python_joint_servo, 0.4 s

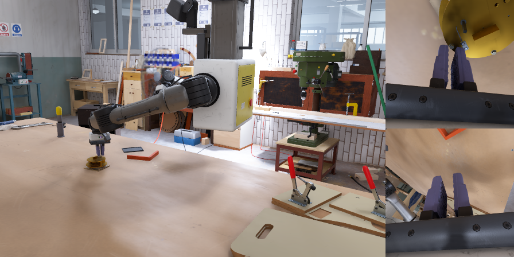R joints 52 60 -39 100 108 -93 54, 489 -324 265, -7 59 -80, -34 -77 -54, 14. L joints 71 12 -86 60 74 -81 8, 626 60 62, 1 -1 -100, 65 76 0, 9. Torso joints 318. Base. Camera -440 1363 557, 39 -90 -22, -92 -40 1
right.servo_j([0.902, 1.051, -0.684, 1.740, 1.888, -1.616, 0.939])
right.gripper.move(0.014)
left.servo_j([1.234, 0.213, -1.493, 1.055, 1.283, -1.405, 0.146])
left.gripper.move(0.009)
torso.move(0.318)
base.move(0.000, 0.000, 0.000)

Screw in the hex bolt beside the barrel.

left.servo_j([1.214, 0.214, -1.457, 1.048, 1.249, -1.423, 0.480])
